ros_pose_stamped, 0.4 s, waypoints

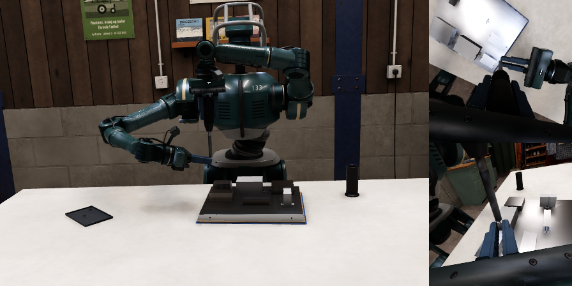R 387 -113 912, -36 89 -27, 93 38 0, 8. L 382 -102 1062, 0 0 -100, 29 -96 0, 33. Base. Camera 1792 35 1279, -97 -8 -21, -8 100 -5
right_pose: {position: {x: 0.3866, y: -0.1133, z: 0.9120}, orientation: {x: -0.444, y: -0.660, z: -0.339, w: 0.502}}
right_gripper: {position: 0.0077}
left_pose: {position: {x: 0.3819, y: -0.1016, z: 1.0619}, orientation: {x: 0.989, y: 0.145, z: 0.000, w: 0.001}}
left_gripper: {position: 0.0329}
base: {forward: 0.0000, left: 0.0000, turn_left: 0.000}

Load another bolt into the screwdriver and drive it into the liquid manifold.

right_pose: {position: {x: 0.3873, y: -0.1333, z: 0.8988}, orientation: {x: -0.491, y: -0.652, z: -0.303, w: 0.492}}
right_gripper: {position: 0.0088}
left_pose: {position: {x: 0.3863, y: -0.0876, z: 1.0693}, orientation: {x: 0.991, y: 0.136, z: 0.000, w: 0.000}}
left_gripper: {position: 0.0151}
base: {forward: -0.0001, left: 0.0002, turn_left: 0.000}
